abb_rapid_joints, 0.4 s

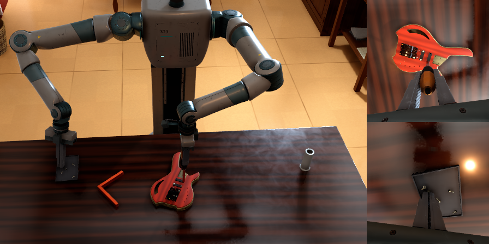R joints 48 85 -85 118 -135 51 -109, 451 -539 18, 33 -11 -94, 32 95 0, 2. L joints 96 15 -107 95 -85 73 -9, 589 2 173, 0 -1 -100, -100 -3 0, 27. Torso joints 732. Base. Camera 1805 -134 1547, -72 7 -69, 8 100 3
T_ROB_R: MoveAbsJ [48.0,85.1,-85.1,118.1,-135.1,51.0,-109.4], vmax, fine, tool0;
T_ROB_R: g_MoveTo 1.7;
T_ROB_L: MoveAbsJ [96.2,14.9,-107.2,95.3,-85.3,73.3,-9.4], vmax, fine, tool0;
T_ROB_L: g_MoveTo 27.3;
Set_torso [732.4];
Set_base [0.0,0.0,0.0];

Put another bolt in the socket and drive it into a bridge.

T_ROB_R: MoveAbsJ [48.0,85.1,-85.1,118.0,-135.0,51.1,-109.5], vmax, fine, tool0;
T_ROB_R: g_MoveTo 0.0;
T_ROB_L: MoveAbsJ [95.9,14.8,-107.4,95.1,-85.4,73.2,-9.5], vmax, fine, tool0;
T_ROB_L: g_MoveTo 0.0;
Set_base [0.0,-0.1,0.0];
